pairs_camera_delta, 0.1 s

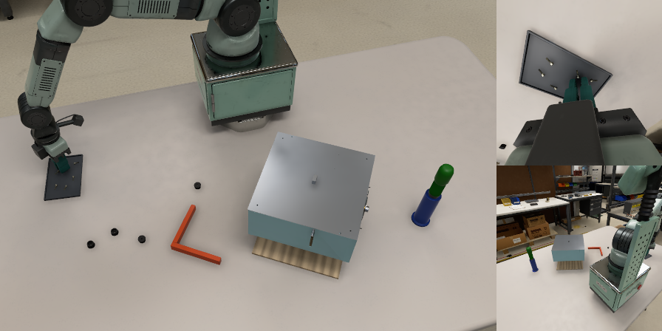R -527 0 1357, 0 62 79, -74 -53 42, 10. Camera 1085, 0 -62 -78

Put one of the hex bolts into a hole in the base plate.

position x=-1 y=+1 z=+1 rotation rx=+0.0 ry=+0.0 rz=+0.0
